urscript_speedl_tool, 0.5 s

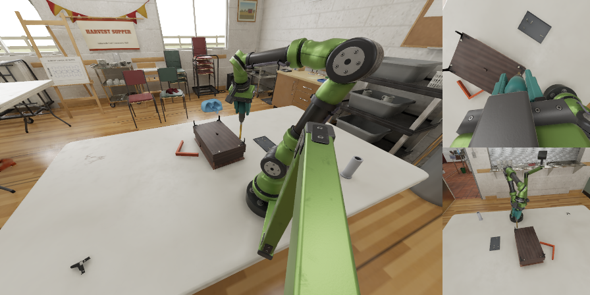R 98 280 649, 16 93 34, 91 0 -41, 39. Camera 561, 0 60 80, 100 0 0

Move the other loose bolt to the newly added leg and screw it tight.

speedl(in_tool([-0.008, 0.022, 0.021, 0.00, 0.00, 0.00]), a=5)
rq_move(178)
